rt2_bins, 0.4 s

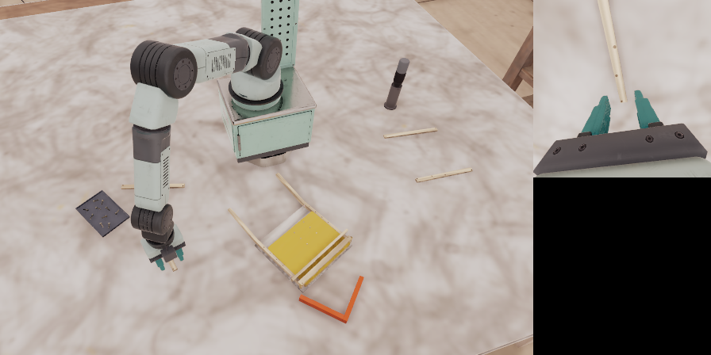R 358 -383 39, -3 -1 -100, -24 97 0, 44. Camera 901 -280 1010, -59 19 -78, 30 95 0

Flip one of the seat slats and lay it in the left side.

0 130 128 112 129 124 128 157
